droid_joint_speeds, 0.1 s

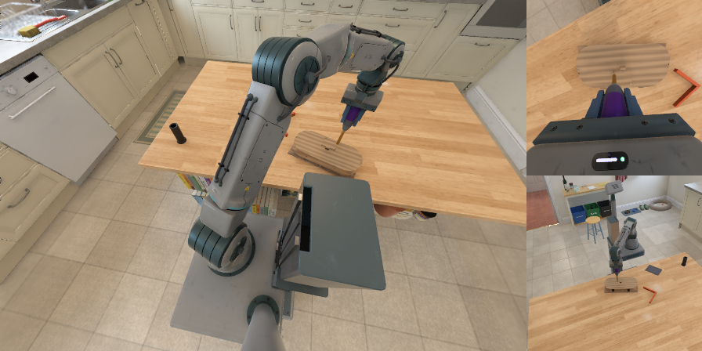R joints 111 38 -25 71 15 74 -28, -292 -487 219, 0 0 -100, 95 -31 0, 34. Torso joints 431. Base. Head -80 58. Camera -65 82 668, 9 -52 -85, -99 -17 0

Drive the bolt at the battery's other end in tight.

[0.01, 0.03, 0.03, 0.15, 0.01, -0.17, -0.11, 0.78, 0.000, 0.000, 0.000, 0.00, 0.00, 0.00]
